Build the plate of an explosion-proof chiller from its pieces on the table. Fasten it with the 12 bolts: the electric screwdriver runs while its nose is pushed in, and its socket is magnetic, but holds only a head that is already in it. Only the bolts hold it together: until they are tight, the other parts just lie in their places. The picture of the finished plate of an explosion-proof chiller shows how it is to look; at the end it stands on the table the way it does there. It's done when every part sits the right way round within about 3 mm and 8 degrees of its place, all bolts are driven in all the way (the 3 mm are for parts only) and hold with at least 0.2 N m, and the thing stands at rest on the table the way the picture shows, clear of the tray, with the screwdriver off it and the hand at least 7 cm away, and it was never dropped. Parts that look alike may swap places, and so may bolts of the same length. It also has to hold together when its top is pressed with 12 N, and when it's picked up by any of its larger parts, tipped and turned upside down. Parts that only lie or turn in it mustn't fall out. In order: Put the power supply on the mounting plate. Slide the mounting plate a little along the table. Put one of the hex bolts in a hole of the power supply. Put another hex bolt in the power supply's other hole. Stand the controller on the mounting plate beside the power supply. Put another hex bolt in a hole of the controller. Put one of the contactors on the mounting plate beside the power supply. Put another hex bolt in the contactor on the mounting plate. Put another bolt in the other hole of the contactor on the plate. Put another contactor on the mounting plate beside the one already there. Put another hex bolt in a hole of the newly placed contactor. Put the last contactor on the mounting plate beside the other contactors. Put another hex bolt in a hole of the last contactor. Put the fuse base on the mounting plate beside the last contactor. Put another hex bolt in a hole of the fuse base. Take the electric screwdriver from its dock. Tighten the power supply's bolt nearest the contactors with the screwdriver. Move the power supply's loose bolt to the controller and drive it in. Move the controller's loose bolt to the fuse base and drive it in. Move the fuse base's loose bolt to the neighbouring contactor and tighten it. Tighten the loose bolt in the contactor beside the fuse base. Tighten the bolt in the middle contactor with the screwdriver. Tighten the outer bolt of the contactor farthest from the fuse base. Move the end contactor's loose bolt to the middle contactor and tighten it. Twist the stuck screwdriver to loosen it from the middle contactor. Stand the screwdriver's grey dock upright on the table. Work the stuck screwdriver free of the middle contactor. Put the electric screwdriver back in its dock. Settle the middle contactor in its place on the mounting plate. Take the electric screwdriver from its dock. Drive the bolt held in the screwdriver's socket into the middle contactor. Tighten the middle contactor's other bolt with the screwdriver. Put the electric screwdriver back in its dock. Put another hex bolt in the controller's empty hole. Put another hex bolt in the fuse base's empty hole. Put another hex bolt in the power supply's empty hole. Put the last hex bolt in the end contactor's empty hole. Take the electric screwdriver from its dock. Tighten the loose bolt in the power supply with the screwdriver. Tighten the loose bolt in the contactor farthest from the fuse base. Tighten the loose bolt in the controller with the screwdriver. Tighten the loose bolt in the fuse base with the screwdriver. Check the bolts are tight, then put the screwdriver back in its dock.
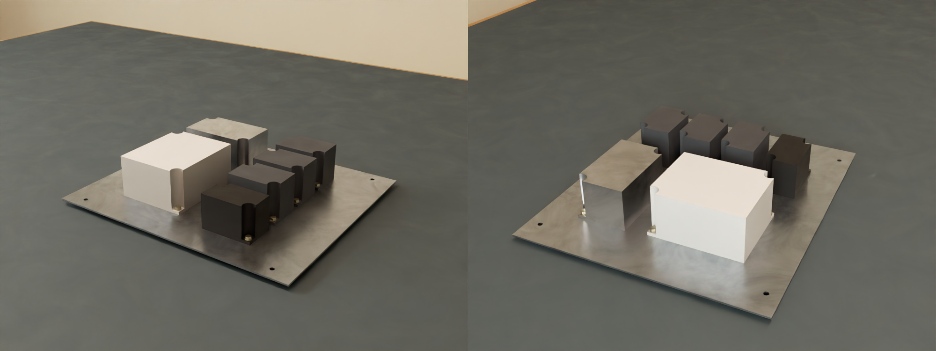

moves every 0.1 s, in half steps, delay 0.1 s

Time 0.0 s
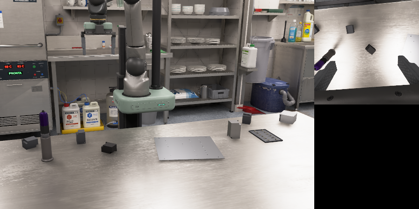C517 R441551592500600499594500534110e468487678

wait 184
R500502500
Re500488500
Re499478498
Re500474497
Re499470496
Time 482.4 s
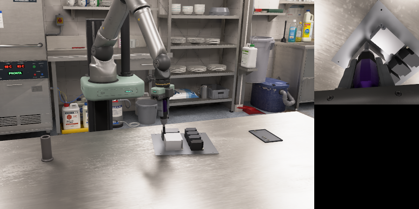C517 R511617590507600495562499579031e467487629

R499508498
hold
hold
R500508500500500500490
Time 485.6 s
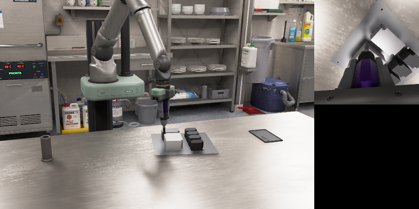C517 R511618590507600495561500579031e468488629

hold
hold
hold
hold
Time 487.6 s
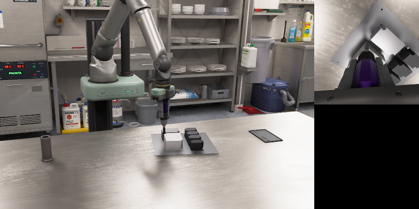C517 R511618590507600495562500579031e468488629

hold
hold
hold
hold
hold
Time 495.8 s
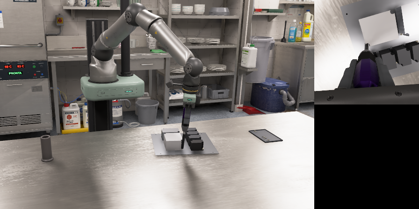C517 R533616568494600507498493600031e478511612

R503500497504406492500
R503500497504410492500
R500500497504414492500
R499498498502418490500
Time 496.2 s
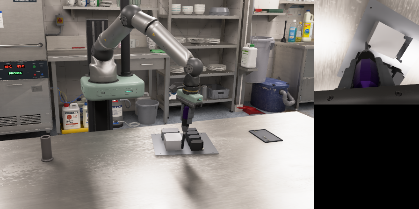C517 R531616569493599509433489573031e473513608

R499500498504424492500
R500500500502428493500
R498500501502432493500
R498500501502442496500
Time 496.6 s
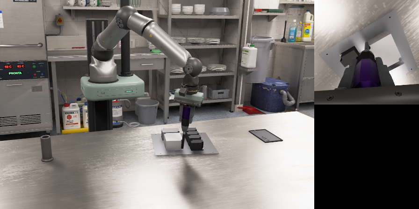C517 R530616568493599509403491524031e469514604

R498498501502460496500
R498498501500478497500
R500498500500490500500
hold
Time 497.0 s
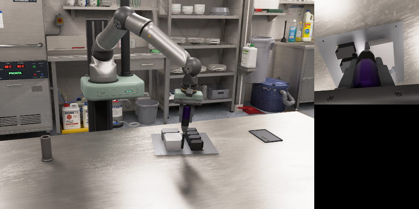C517 R529616568493599508400493497031e466514603

hold
hold
hold
hold
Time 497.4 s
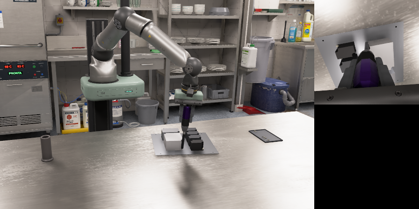C517 R529616568493599508400493497031e466515603

hold
R500496500
R500494500499502498500
R500488500497508500500
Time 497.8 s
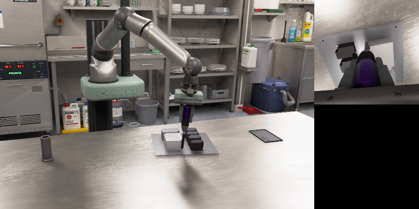C517 R529616568493599508400493497031e466515603

R499482498498520501500
R502482499497544503500
R502482499495568504500
R503480500494582505500
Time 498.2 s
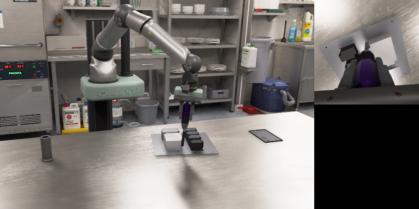C517 R529613568494600508403492523031e467512604

R503480497494588505500
R505482496495590507500
R505480496495590507500
R507480496494590505500
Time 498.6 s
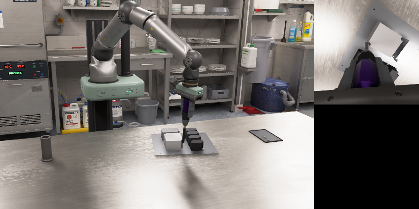C517 R532609568495600507439491579031e471509609

R508480494494592505500
R509480492494592505500
R508482494494590505500
R509482495494588505500
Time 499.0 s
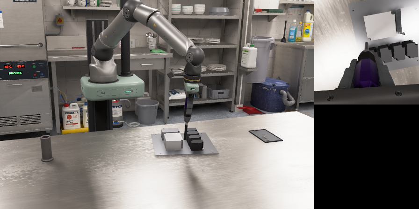C517 R535605567496600506506494600031e475506614

R509482492494584505500
R506486495495564504500
R503490497497540503500
R502494499498518501500
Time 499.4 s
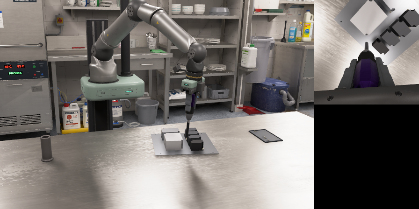C517 R537602564496600504560499580031e480506618

R499498498500506500500
hold
hold
R501498502
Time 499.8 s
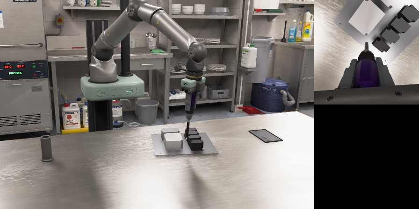C517 R537602564496600504562499578031e480506618

hold
hold
hold
hold
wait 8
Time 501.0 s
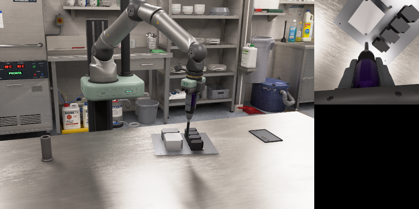C517 R537602564496600504562499578031e480506618

hold
hold
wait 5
R500498506499500498500
R500498516496500495500
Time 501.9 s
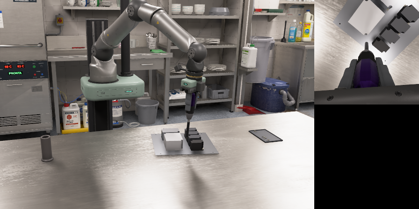C517 R537602564496600504562499578031e480506618

R500496531492500491500
R499498548488500486500
R498498554487500485500
R498496544488500486500
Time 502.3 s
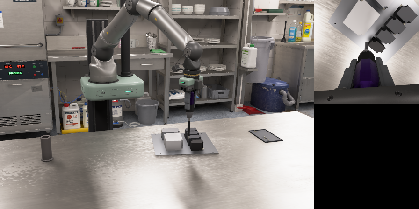C517 R537602571503600498562500579031e477498623

R498496528492500491500
hold
R500498503
hold
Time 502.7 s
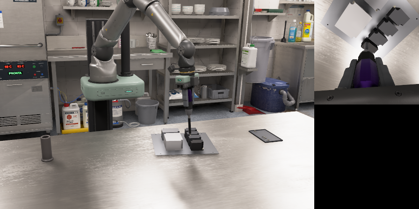C517 R537602578510599492562500579031e474491629

hold
hold
hold
hold
hold
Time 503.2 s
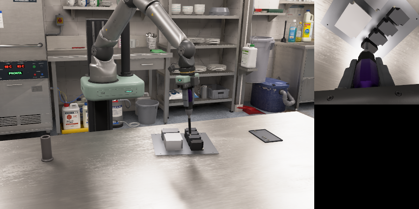C517 R537602578510599492562500579031e474491629

hold
hold
hold
hold
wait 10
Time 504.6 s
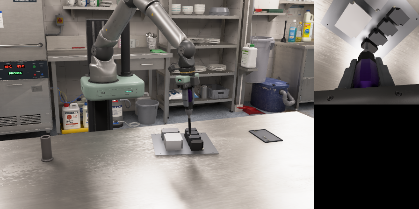C517 R537602578510599492562500579031e474491629

hold
R500506500
R500518500
R500532497
R502542496
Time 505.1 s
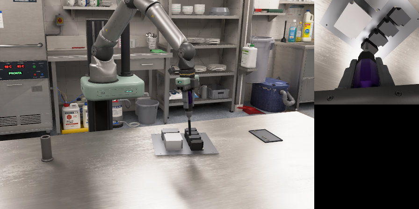C517 R537605578510599492562500579031e475492628

R503540497
R503532497
R503522497
R502514499
